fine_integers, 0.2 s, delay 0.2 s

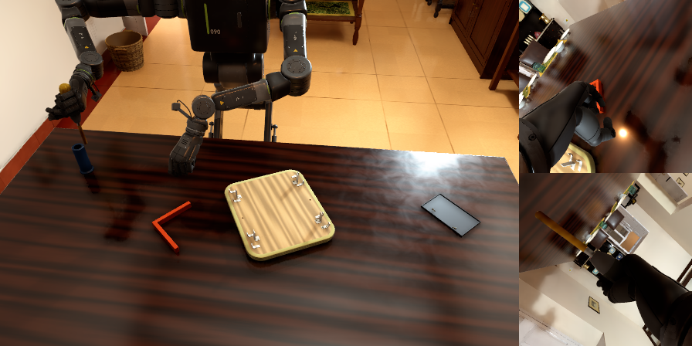R 543 -453 284, 76 -65 -8, 64 76 -12, 0, tips 16 52 119, 24 50 126, 5 39 119, -10 38 73, -22 36 70. L 541 -85 81, 1 0 -100, -87 49 0, 13, tips 18 -27 106, 17 -67 108, 6 -43 74, -10 -41 66, -21 -39 59. Base. Camera 1441 250 943, -73 -8 -68, -10 100 -1
54327,-45286,28389,4818,16145,-6286,0,1604,5221,11896,2442,5017,12562,498,3858,11863,-990,3820,7303,-2176,3640,7044,54057,-8525,8083,-15785,27086,13,1287,1756,-2734,10623,1718,-6692,10806,634,-4349,7400,-969,-4058,6566,-2146,-3926,5940,0,0,0

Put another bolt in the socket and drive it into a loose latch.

54419,-45248,28431,4841,16213,-6281,0,2898,8121,9794,1565,2407,11152,408,3216,11406,-996,3989,6560,-2144,3870,5956,54105,-8522,8043,-15792,27108,0,1305,1750,-2728,10623,1697,-6680,10796,633,-4321,7330,-970,-4061,6549,-2074,-3879,5905,4762,9470,-19
